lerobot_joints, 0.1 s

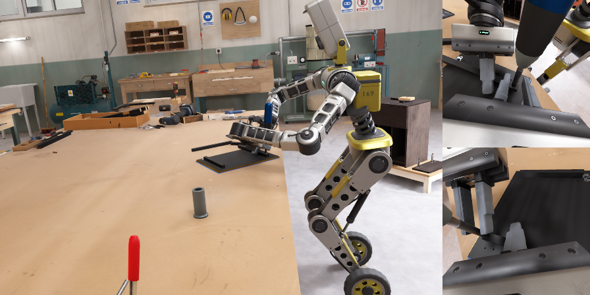R joints 72 18 -101 101 -149 30 47, 435 131 23, 36 73 -58, 90 -44 1, 0. L joints 40 40 -37 83 -70 104 -94, 384 162 56, -48 -69 -54, -79 61 -8, 26. Torso joints 313. Base. Camera 317 1846 521, 15 -95 -26, -99 -13 -8
{"right_j1.pos": 71.7, "right_j2.pos": 18.5, "right_j3.pos": -101.0, "right_j4.pos": 100.5, "right_j5.pos": -148.6, "right_j6.pos": 30.2, "right_j7.pos": 47.1, "right_grip.pos": 0, "left_j1.pos": 40.3, "left_j2.pos": 39.8, "left_j3.pos": -37.2, "left_j4.pos": 83.3, "left_j5.pos": -69.8, "left_j6.pos": 104.1, "left_j7.pos": -94.3, "left_grip.pos": 23, "t1.pos": 313.2, "forward.pos": 0.0, "left.pos": 0.0, "turn_left.pos": 0.0}

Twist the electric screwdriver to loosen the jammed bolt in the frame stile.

{"right_j1.pos": 71.5, "right_j2.pos": 17.5, "right_j3.pos": -102.8, "right_j4.pos": 98.6, "right_j5.pos": -146.9, "right_j6.pos": 30.6, "right_j7.pos": 46.6, "right_grip.pos": 0, "left_j1.pos": 41.4, "left_j2.pos": 40.6, "left_j3.pos": -39.3, "left_j4.pos": 83.2, "left_j5.pos": -68.9, "left_j6.pos": 102.9, "left_j7.pos": -94.8, "left_grip.pos": 16, "t1.pos": 312.2, "forward.pos": 0.0, "left.pos": 0.0, "turn_left.pos": 0.0}
